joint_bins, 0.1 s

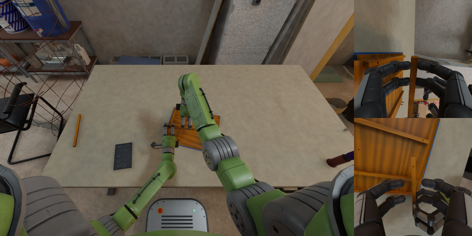R joints -17 13 48 41 126 146 -40, 524 -46 891, -18 2 -98, -98 1 18, 32, tips 18 -24 130, 18 24 131, -18 24 130, -18 -24 131. L joints -38 -15 3 92 82 43 82, 527 41 859, 99 -1 -17, 17 -1 99, 9, tips 18 14 129, 18 -11 129, -18 -12 128, -18 12 128. Torso joints 737. Base. Head 0 56. Camera 104 0 1571, 56 0 -83, 0 -100 0

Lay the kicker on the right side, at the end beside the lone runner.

127 129 121 131 134 121 135 65 128 128 128 128 128 128 128 128 128 128 128 128 128 128 128 128 128 128 128 0 128 128 128 128 128 128 128 128 128 128 128 128 128 128 128 128 128 128
